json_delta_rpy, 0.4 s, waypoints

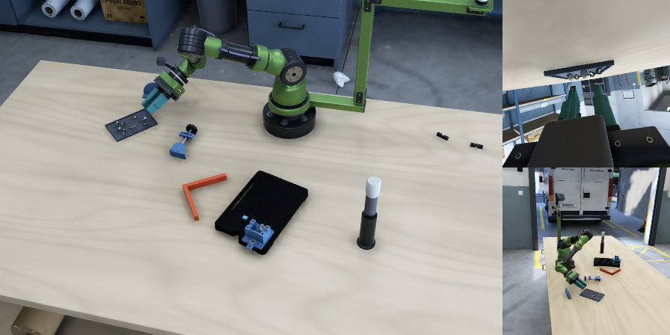R 71 -454 47, 70 -56 -45, 62 78 -1, 23. Camera 1487 334 1287, -68 -22 -70, -26 97 -5

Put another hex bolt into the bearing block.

{"arm": {"position": {"x": -0.1, "y": -0.3, "z": -11.5}, "rotation": {"roll": 0.2, "pitch": -0.3, "yaw": -0.4}}}
